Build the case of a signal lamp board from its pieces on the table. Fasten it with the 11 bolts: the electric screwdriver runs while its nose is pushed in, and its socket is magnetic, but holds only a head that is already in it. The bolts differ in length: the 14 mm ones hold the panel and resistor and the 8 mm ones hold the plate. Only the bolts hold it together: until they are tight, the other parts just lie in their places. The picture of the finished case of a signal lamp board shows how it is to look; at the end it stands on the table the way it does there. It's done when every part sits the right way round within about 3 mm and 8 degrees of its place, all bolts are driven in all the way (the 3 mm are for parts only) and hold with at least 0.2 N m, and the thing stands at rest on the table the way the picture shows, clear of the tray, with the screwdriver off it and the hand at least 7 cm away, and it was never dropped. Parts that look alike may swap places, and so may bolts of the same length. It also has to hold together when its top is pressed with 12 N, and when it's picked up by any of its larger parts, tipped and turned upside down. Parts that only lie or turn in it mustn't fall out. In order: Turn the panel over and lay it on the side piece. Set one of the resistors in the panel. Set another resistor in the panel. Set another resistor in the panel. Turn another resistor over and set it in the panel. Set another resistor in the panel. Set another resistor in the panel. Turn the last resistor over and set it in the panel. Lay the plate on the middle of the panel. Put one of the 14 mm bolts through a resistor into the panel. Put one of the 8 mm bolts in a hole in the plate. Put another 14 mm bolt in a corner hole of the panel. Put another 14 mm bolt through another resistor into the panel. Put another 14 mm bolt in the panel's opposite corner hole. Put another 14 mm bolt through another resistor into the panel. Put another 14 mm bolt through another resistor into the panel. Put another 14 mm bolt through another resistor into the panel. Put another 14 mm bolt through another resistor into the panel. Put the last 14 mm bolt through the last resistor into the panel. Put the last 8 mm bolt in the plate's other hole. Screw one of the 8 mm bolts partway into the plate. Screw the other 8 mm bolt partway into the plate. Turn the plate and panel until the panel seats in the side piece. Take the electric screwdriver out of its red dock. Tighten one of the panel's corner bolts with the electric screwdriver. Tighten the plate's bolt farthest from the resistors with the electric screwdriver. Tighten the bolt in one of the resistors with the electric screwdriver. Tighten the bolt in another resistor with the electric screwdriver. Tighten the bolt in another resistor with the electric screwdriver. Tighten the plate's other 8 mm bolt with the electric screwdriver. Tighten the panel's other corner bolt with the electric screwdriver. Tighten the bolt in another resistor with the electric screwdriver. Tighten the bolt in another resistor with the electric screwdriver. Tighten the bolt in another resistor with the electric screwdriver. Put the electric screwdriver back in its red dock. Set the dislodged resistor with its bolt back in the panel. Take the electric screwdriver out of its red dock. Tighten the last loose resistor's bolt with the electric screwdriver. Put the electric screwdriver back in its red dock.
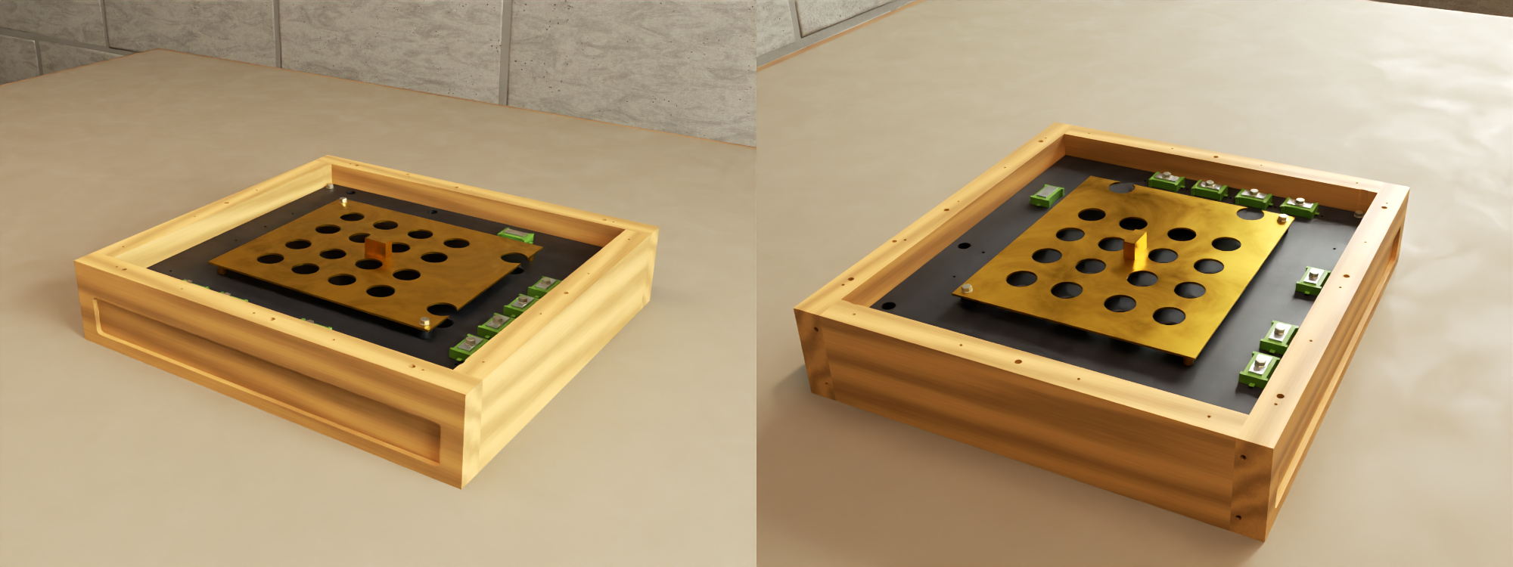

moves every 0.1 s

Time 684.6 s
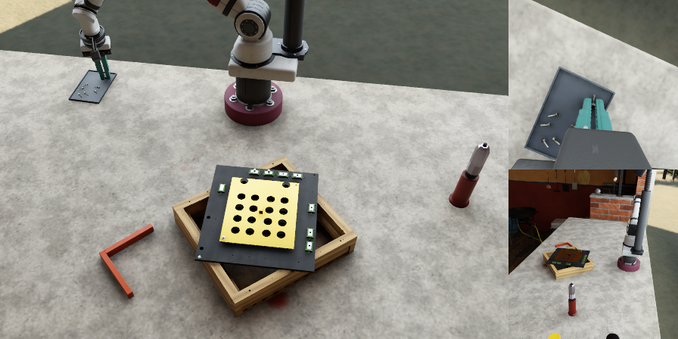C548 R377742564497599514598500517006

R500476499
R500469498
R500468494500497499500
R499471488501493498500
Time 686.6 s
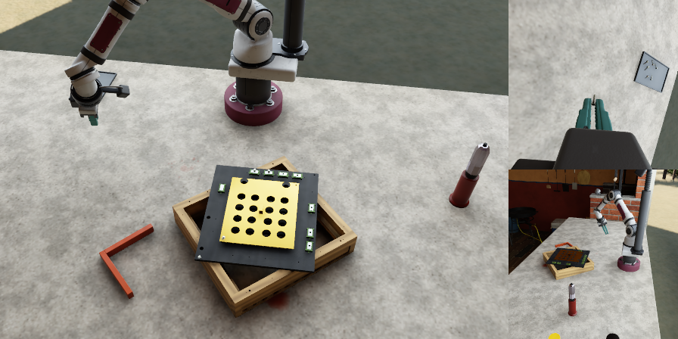C548 R391722488479589541490456589006

R525500459509473496500
R528500461510473496500
R530500462510472497500
R532499463510473497500
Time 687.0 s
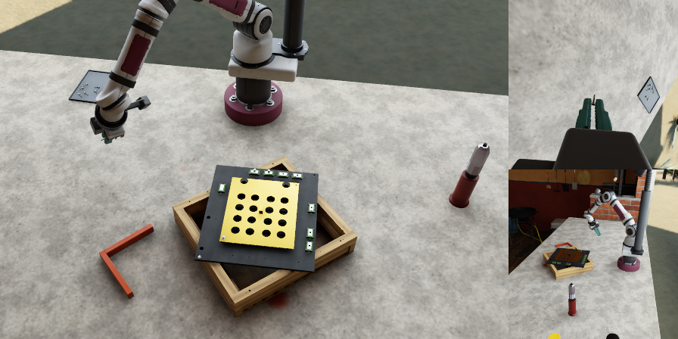C548 R401722474468584543458447573006

R533498465511473498500
R534499468511473498500
R535499470511473499500
R536499472512473499500
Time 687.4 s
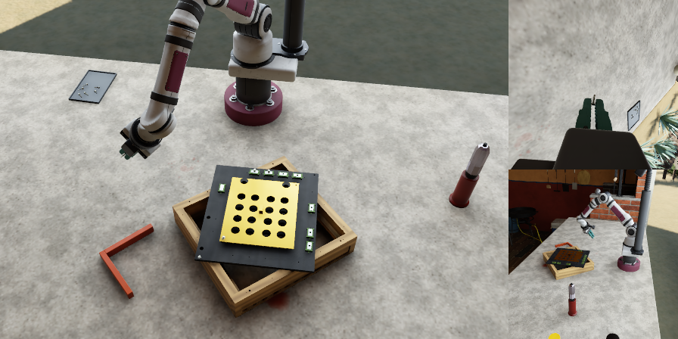C548 R418721458450577539431437536006

R537500473512473499500
R538501475512474500500
R539499477512474501500
R540498479513474502500
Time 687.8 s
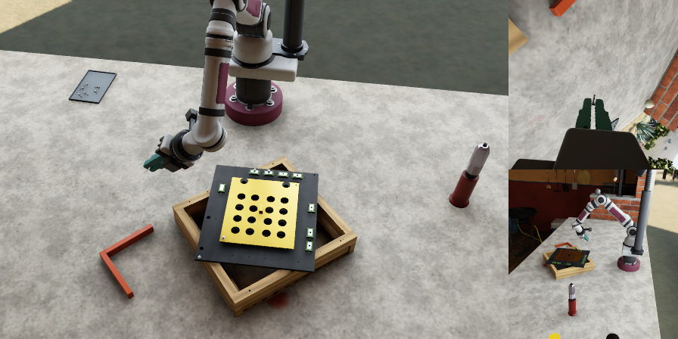C548 R434721447435570530426433495006

R540498481513474502500
R541499482513474502500
R541499484513473503500
R542498487513473504500
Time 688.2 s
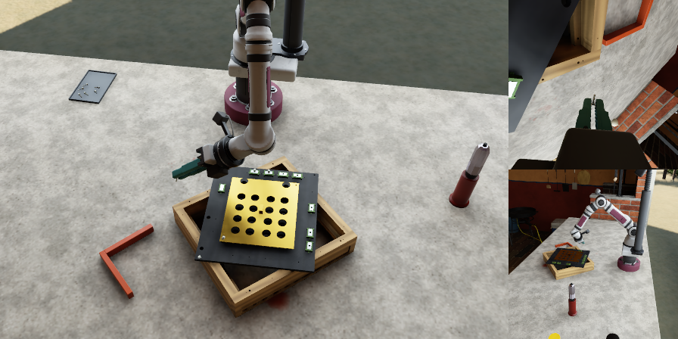C548 R449720441424563517436434460006

R543498488512474505500
R544499489512474506500
R543499491513474507500
R542499494513474507500
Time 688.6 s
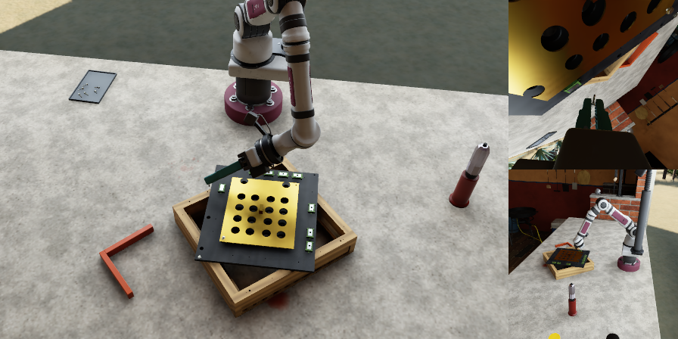C548 R470719436416554493469442425006

R542499497512475508500
R543499499512475508500
R543499501512475509500
R543498502511474510500
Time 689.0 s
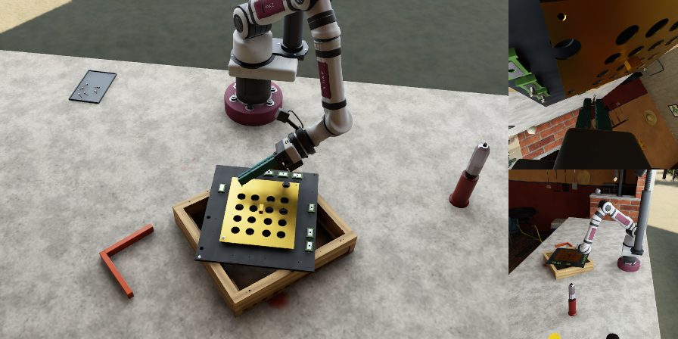C548 R486718435416547472503453412006

R542498504511474511500
R542499506510475511500
R541500509510475512500
R541500511509475513500
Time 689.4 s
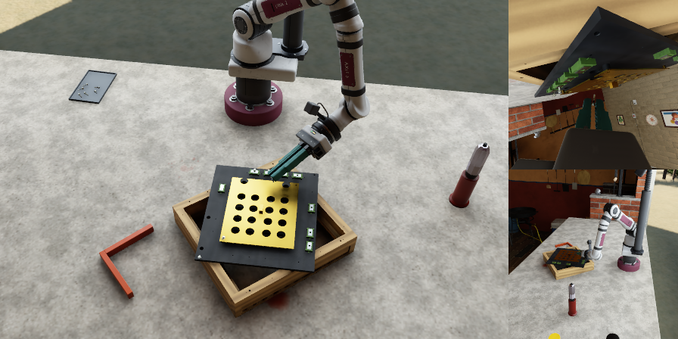C548 R506717438426538445547473416006

R540499513508475513500
R539498514508475514500
R537499516507476514500
R534501516506478513500
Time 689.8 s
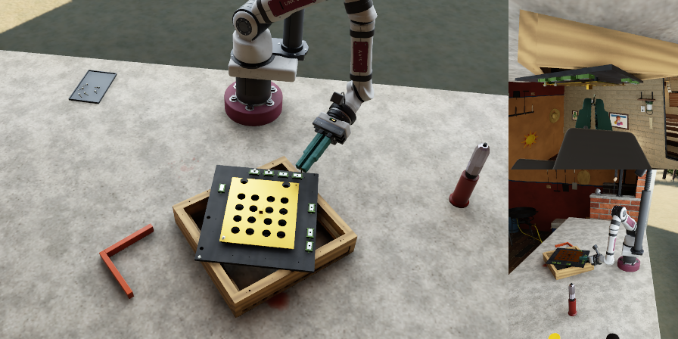C548 R521716443440532426576491435006

R525507512504483510500
R514512508503490506500
R506514504
R502512501501499500500
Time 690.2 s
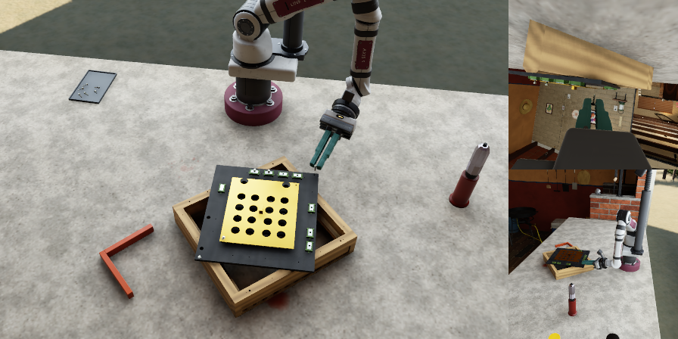C548 R531720448453529417588505452006

R500508500
hold
hold
hold
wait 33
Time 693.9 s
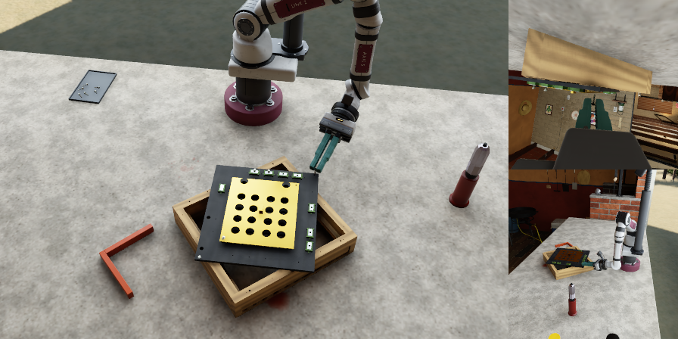C548 R531722448453530417588505452006

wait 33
R500501500
R500502501
R500503501
R500503501
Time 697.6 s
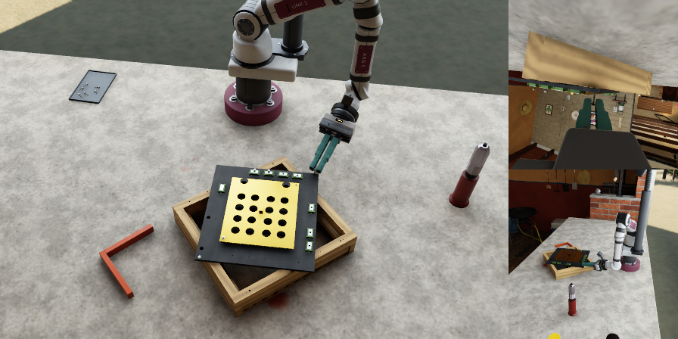C548 R531723448453530417588505452006

R500502500
R500502500
hold
hold
R500500501
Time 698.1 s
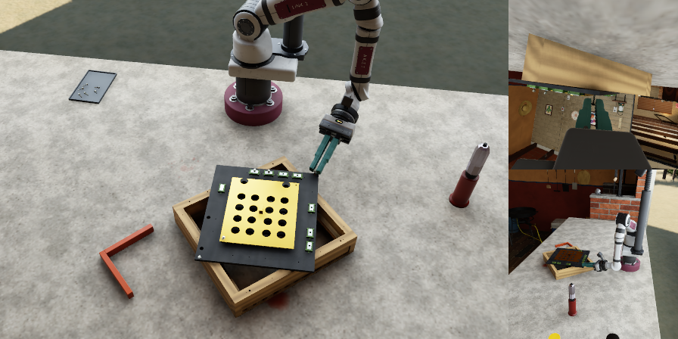C548 R531724448453530417588505452006

hold
R500500500
R500501499
hold
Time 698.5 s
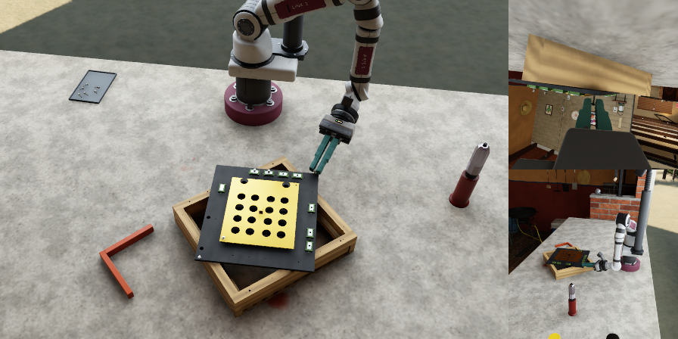C548 R531724448453530417588505452006

R500501499
hold
R501501500
hold
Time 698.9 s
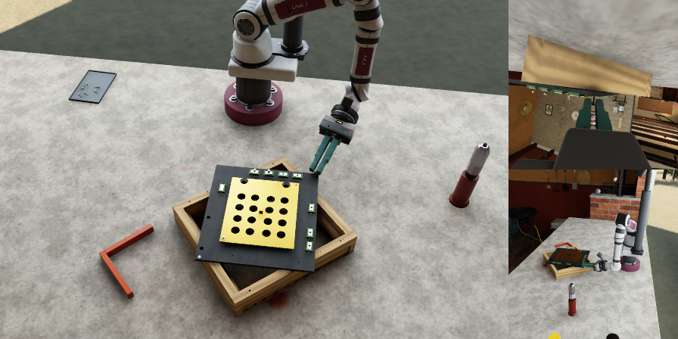C548 R531724448453530417588505452006

R500501500
R500502500
hold
hold
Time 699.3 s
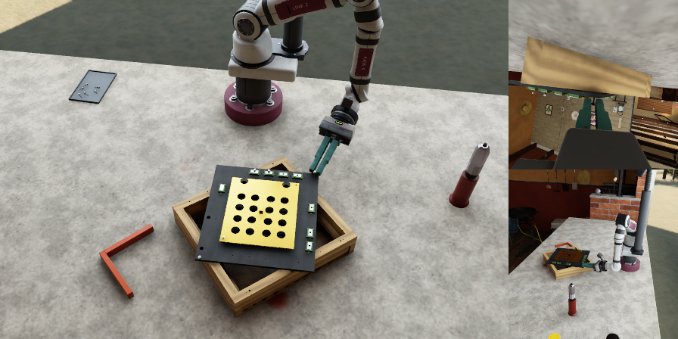C548 R531725448453530417588505453006

hold
hold
hold
R500500500500500500514
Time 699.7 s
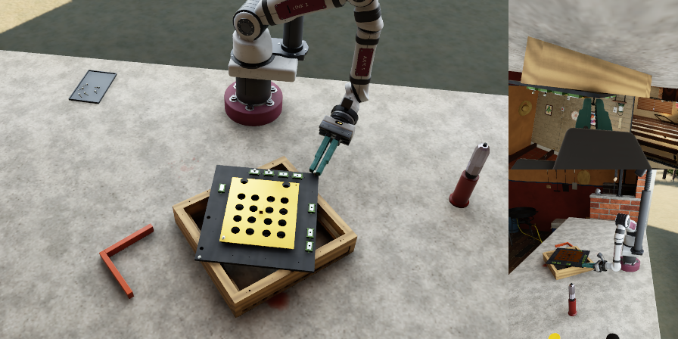C548 R531725448453530417588505452006

R500500500500500500507
hold
hold
hold
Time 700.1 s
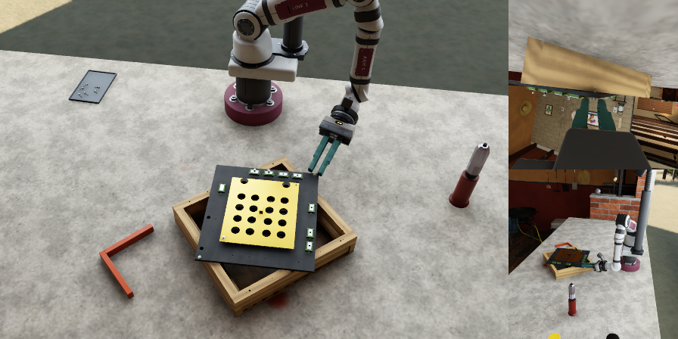C548 R531725448453530417588505453013

R500497500
R500494500
R500492500
R500491501
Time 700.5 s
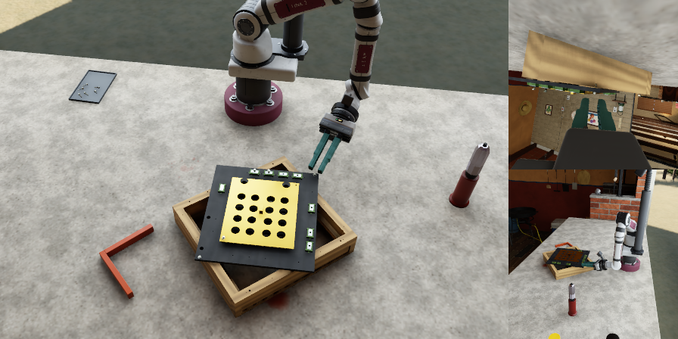C548 R531722448453530417588505453013

R501493501
hold
hold
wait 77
R499495500
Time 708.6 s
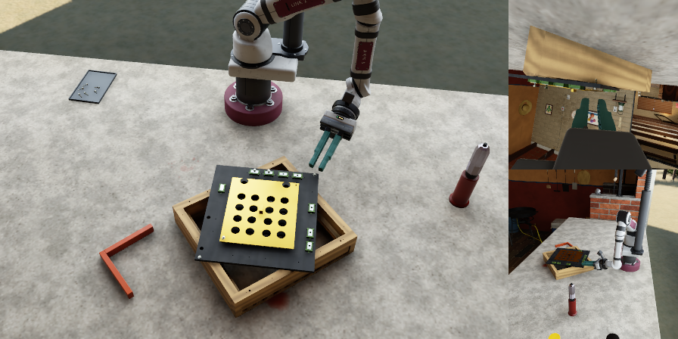C548 R531721448453530417588505453013

R499486499
R491484496500505499500
R478489489500514496500
R467495483500520494500
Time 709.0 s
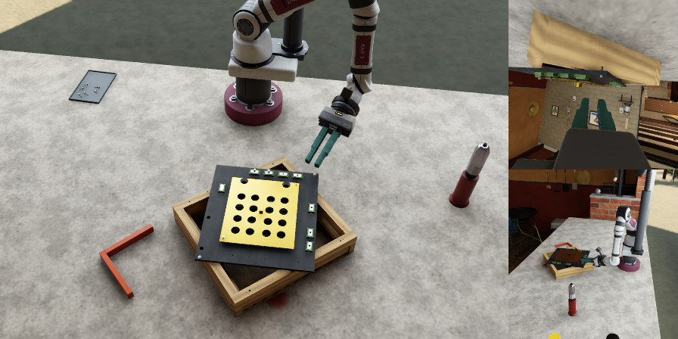C548 R526716446447532421583502445013

R461500481500524493500
R458502482500525492500
R456503484499525491500
R456503487499525491500
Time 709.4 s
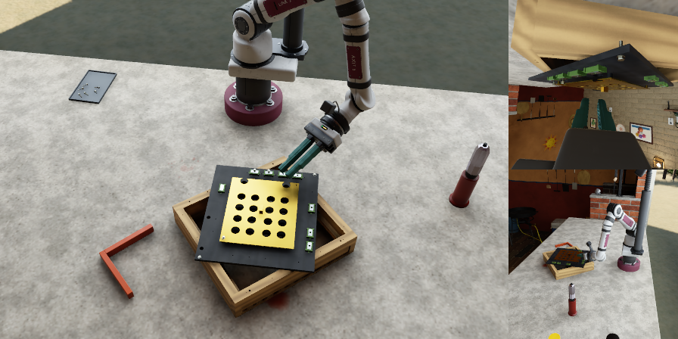C548 R511716439429538441562495422013

R456504489499525491500
R455504491499524491500
R454504493498524491500
R454503496498524491500
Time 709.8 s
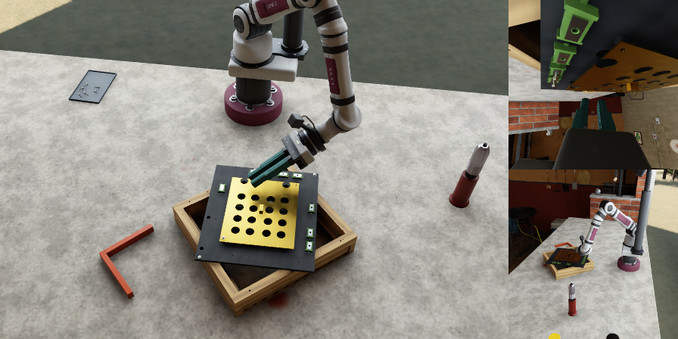C548 R490718434418550473524487404013

R454503499497523491500
R454503500497523491500
R454504501497523491500
R454504503496523492500
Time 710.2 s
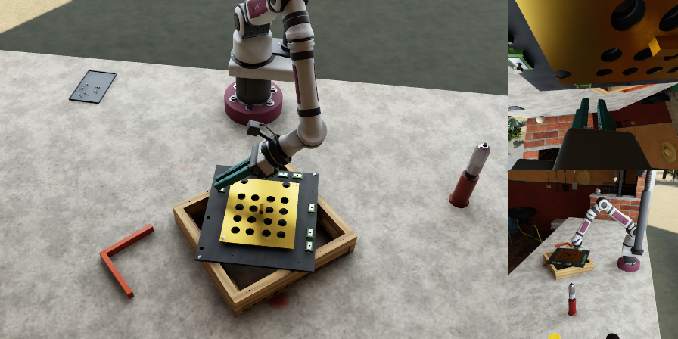C548 R473719434420560496493483402013

R455504505495523492500
R455504507495522492500
R454503510495522492500
R453502513494522492504
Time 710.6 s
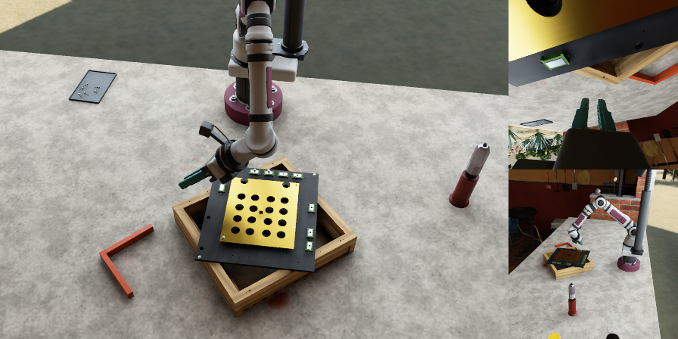C548 R452721437433571520454481413013

R453502516494522493500
R454503519494521493500
R455505520493521493497
R456504522492521494500
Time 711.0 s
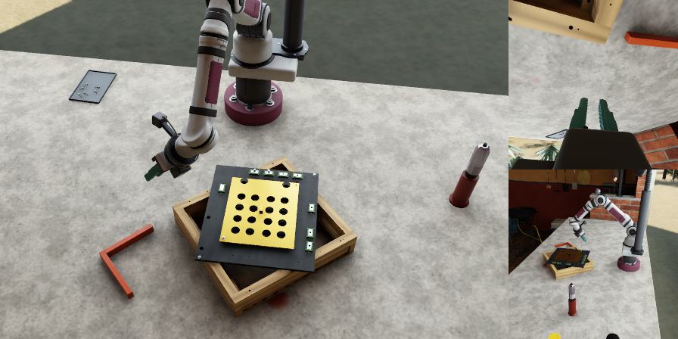C548 R432722444450581531427481434017

R455503525493521494500
R456502527493520495500
R458502529492520495500
R460502531492520496500
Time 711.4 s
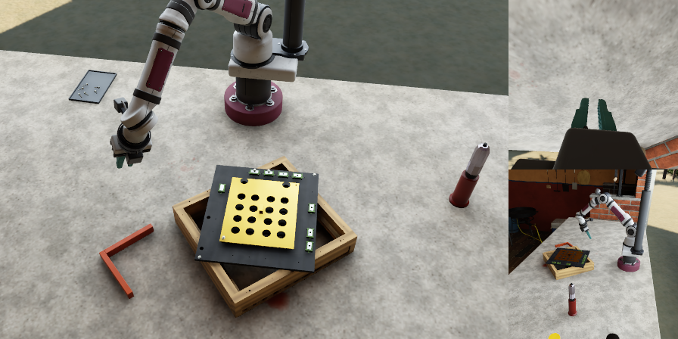C548 R416723453466587535411482458014

R461502534492521497500
R462503537491520497500
R463504539491519497500
R465504541491520498500
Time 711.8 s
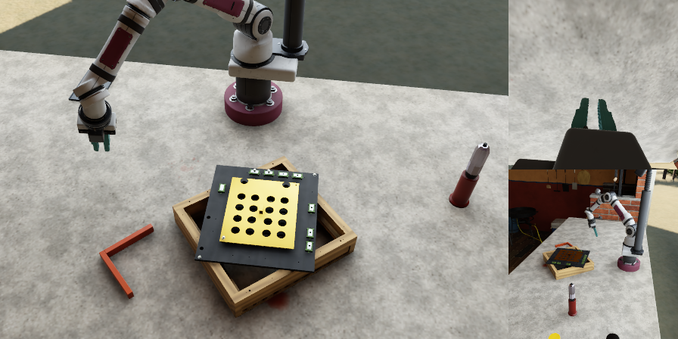C548 R397724469483594530401485492014

R467504542492520499500
R469503543492519499500
R470503546492519499500
R472503549491519500500
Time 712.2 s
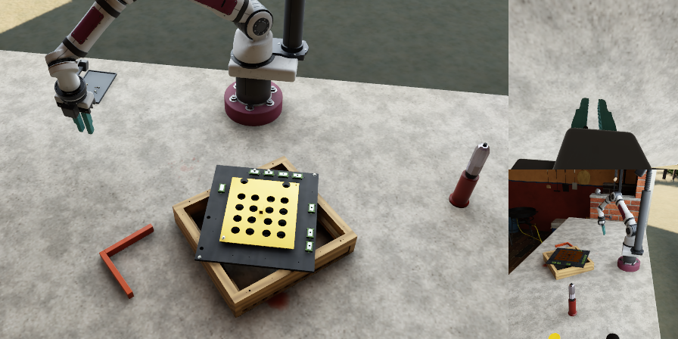C548 R385726485493597522403488519014

R474503550492519501500
R476502551492519502500
R479502553492519502500
R482502556492519502500
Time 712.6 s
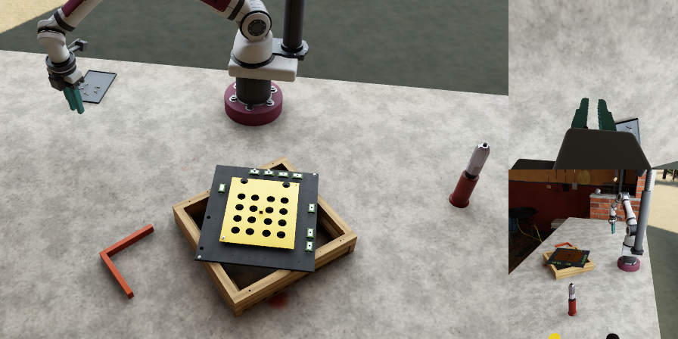C548 R373727509497600508414493550014

R485502558493519502500
R487502559493519503500
R491502559493519504500
R494502559494518504500
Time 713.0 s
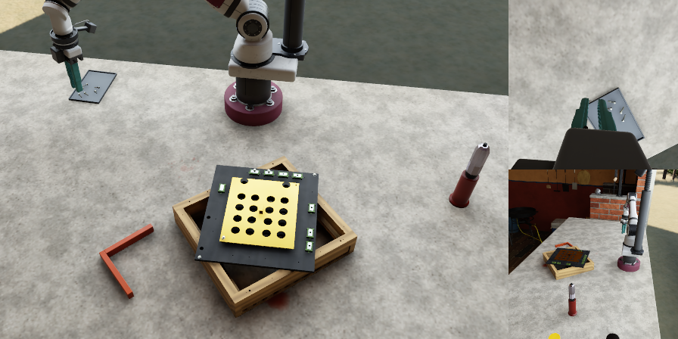C548 R367728534494600497432498573014

R495501557494518504500
R496505549495516504500
R498512535497511503500
R500518520499506501500
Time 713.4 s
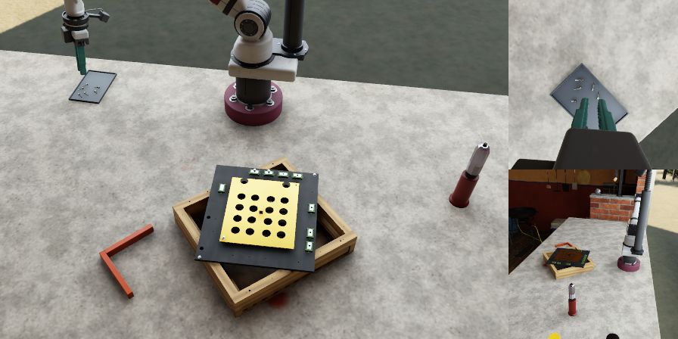C548 R365730554488599491450502586014

R500523508
R500522501
R500518499
R500511499
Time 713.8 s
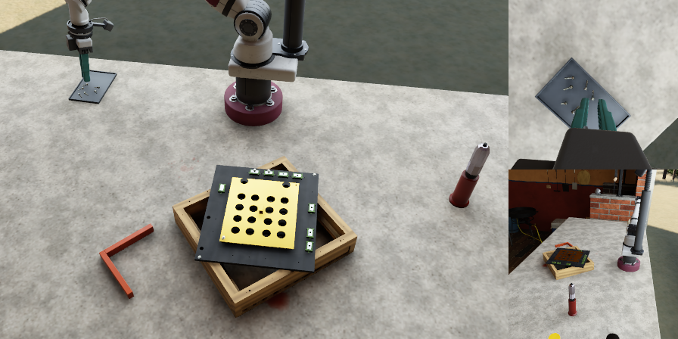C548 R365738556488599491451502587014

R500505500
R500501500
hold
hold
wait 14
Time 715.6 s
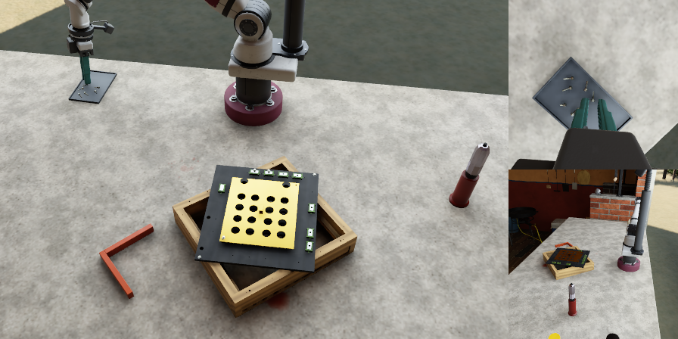C548 R365740556487599492451501587014

R500502500
R500504500500500501503
R500504499
R500504499500500500495
